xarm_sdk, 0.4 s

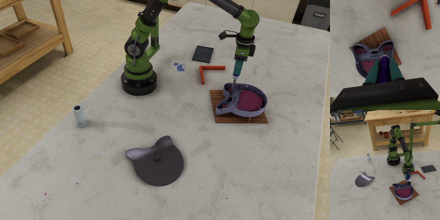R 419 110 159, 0 0 -100, -17 99 0, 28. Camera 542 -841 811, -31 64 -70, 90 44 1
arm.set_servo_cartesian([418.6, 109.7, 159.3, 179.8, 0.2, -170.3])
arm.set_gripper_position(249)

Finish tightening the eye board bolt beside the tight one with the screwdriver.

arm.set_servo_cartesian([418.7, 109.7, 154.1, 179.6, 0.5, -170.3])
arm.set_gripper_position(0)
